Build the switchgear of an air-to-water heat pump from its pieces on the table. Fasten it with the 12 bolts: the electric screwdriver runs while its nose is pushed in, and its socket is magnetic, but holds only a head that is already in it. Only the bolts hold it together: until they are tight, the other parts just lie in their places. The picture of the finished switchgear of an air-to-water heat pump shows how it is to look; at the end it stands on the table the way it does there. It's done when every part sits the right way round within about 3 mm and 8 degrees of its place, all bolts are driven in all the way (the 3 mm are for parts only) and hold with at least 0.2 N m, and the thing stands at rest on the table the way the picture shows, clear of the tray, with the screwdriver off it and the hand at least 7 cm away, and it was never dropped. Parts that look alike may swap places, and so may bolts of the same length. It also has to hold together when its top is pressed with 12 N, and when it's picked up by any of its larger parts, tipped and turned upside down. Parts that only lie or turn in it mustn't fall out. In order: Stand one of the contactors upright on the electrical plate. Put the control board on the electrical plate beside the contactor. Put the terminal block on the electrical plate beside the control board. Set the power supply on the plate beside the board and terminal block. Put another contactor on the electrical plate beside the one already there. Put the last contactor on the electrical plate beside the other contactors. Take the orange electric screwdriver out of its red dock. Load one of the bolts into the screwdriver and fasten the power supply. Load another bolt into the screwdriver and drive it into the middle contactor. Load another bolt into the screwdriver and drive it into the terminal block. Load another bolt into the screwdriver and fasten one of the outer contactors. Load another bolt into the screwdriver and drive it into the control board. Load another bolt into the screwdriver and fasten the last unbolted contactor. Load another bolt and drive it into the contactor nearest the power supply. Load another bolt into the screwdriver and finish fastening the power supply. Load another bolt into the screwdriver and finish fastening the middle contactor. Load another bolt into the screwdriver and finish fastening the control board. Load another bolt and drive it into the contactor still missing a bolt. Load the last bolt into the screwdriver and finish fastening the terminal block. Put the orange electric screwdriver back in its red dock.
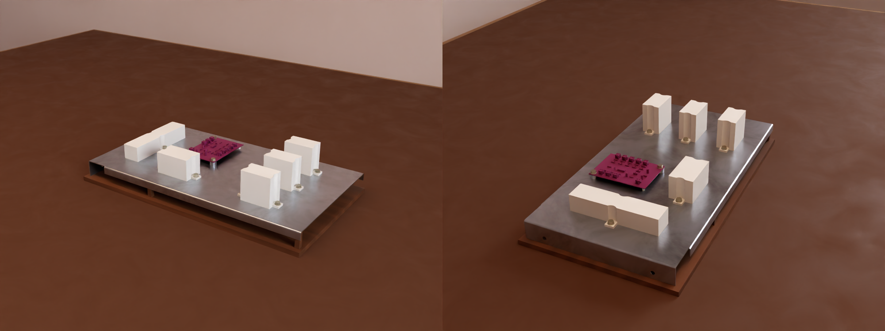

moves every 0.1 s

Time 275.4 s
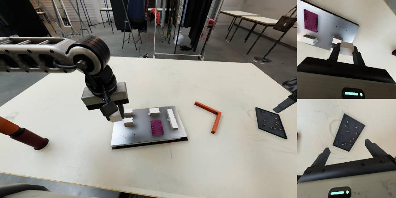C546 R648584315500600500599500512110e627522246 L473578300499600500402500478037e401522299 E506546

L523525484500510499500
L514526490500506499500
L507524495
L502520499500501500500e504508503
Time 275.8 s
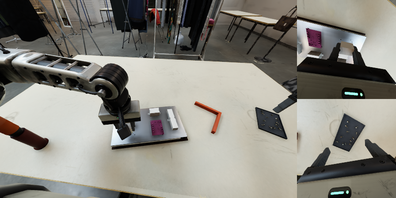C546 R648584315500600500599500512110e627522246 L480589295500600500401500488037e409528305 E506546

Re500500499 L500514501
L500508500
L500503500
hold
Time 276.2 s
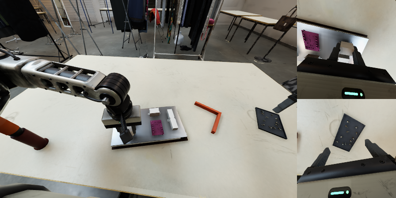C546 R648584315500600500599500512110e627522246 L480593295500600500401500489037e409530305 E506546

hold
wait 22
L500501500
L500503500
L500505499
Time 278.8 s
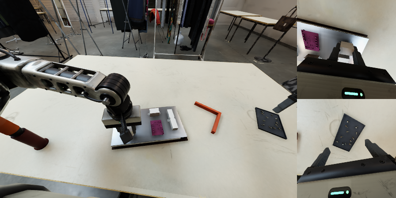C546 R648584315500600500599500512110e627522246 L480594296500600500401500489037e409531305 E506546

L500506499
L500506500
L500505500
L500505500e500499500
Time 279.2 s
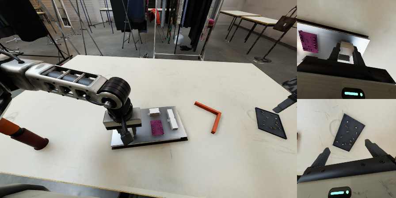C546 R648584315500600500599500512110e627522246 L480596295500600500401500489037e409532305 E506546

Re500499499 L500504500
L500503500
L500503500
L501503500
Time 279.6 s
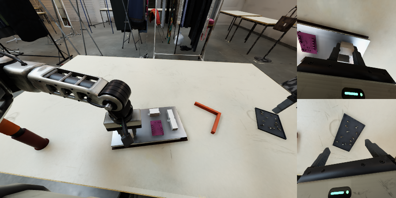C546 R648585315500600500599500512110e627523246 L480598295500600500401500489037e409533305 E506546

hold
L501502500
hold
L501501500
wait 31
L500501500500500499515
L500501500500500499514
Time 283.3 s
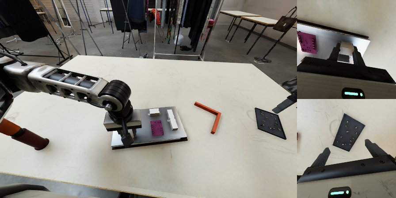C546 R648585315500600500599500512110e627523246 L480598295500600500401500489037e409533305 E506546

hold
hold
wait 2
L500499500
L501496500
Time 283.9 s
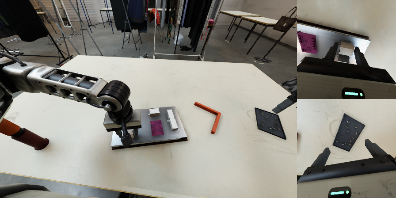C546 R648585315500600500599500512110e627523246 L480598295501600500401501489051e409533305 E506546

L501492500e502491501
L500485500
L500478500
L499474500
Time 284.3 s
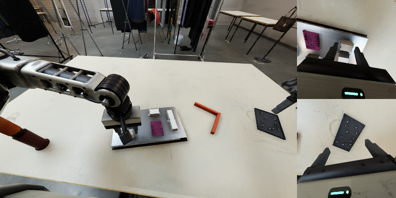C546 R648585315500600500599500512110e627523246 L480592295501600500401501489051e409530305 E506546

L499474500
L500481500
L501489500
hold
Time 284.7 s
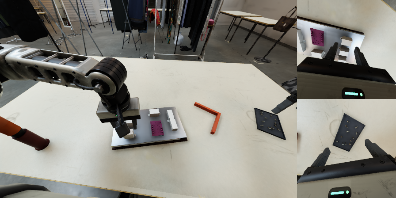C546 R648585315500600500599500512110e627523246 L480584295501600500401501489051e408525304 E506546

L500499501
hold
hold
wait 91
L500500500500500500524
